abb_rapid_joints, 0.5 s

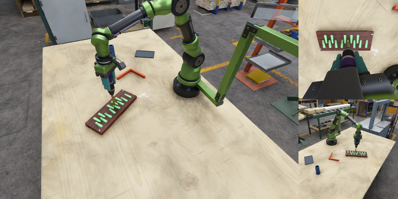R joints -6 24 -10 89 -19 80 18, 447 -11 940, 0 0 -100, -71 -70 0, 37. Camera 520 583 1430, -29 -63 -72, -91 41 1
MoveAbsJ [-6.2,23.8,-9.9,88.7,-19.0,80.1,18.2], vmax, fine, tool0;
g_MoveTo 37.0;

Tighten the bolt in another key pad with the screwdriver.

MoveAbsJ [-6.2,23.8,-9.9,88.9,-18.9,79.8,18.3], vmax, fine, tool0;
g_MoveTo 26.6;
